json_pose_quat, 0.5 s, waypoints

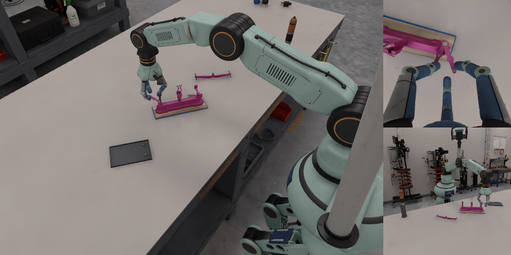R 663 32 86, -1 0 -100, 78 63 0, 32, tips 0 -24 147, 21 12 147, -20 12 146. Base. Camera -14 649 836, 42 -54 -73, -79 -61 -1
{"arm": {"position": [0.663, 0.032, 0.086], "rotation": [0.004, -0.430, -0.903, -0.001], "gripper": 0.032, "thumb": [0.000, -0.024, 0.147], "index": [0.021, 0.012, 0.147], "middle": [-0.020, 0.012, 0.146]}, "base": [0.000, 0.000, 0.000]}

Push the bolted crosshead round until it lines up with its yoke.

{"arm": {"position": [0.663, 0.028, 0.086], "rotation": [0.001, -0.440, -0.898, -0.001], "gripper": 0.017, "index": [0.011, 0.005, 0.143], "middle": [-0.021, 0.012, 0.146]}}
